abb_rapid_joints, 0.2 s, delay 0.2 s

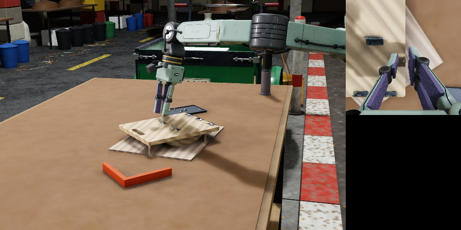R joints -48 102 96 87 92 83 -87, 831 85 69, 16 17 -97, 73 -68 0, 18. Torso joints 610. Base. Camera 386 1511 483, 27 -92 -28, -96 -27 -2
MoveAbsJ [-47.6,101.5,96.4,87.2,91.6,83.5,-86.5], vmax, fine, tool0;
g_MoveTo 18.5;
Set_torso [609.9];
Set_base [0.0,0.0,0.0];

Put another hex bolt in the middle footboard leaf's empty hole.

MoveAbsJ [-43.7,107.9,108.9,106.5,120.0,83.9,-115.6], vmax, fine, tool0;
Set_base [0.0,-0.1,0.0];
